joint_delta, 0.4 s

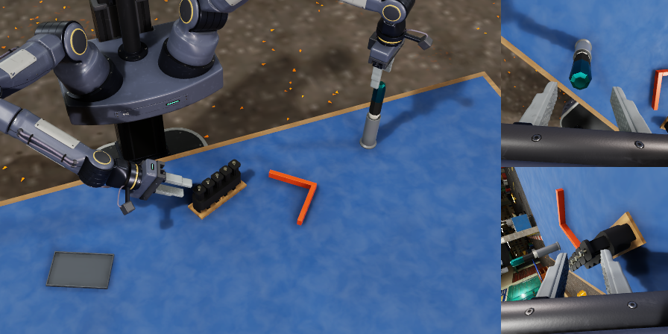R joints 36 62 51 96 -5 28 13, 536 -14 108, 17 85 -49, -21 -45 -87, 37. L joints 10 35 -42 50 8 89 -5, 481 537 264, -1 0 -100, 61 -79 -1, 62. Torso joints 458. Base. Camera 1579 -242 1469, -59 23 -77, 35 94 1

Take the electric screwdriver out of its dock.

R483529526431384609323525 L499500500503500497500500 T501 B500500500
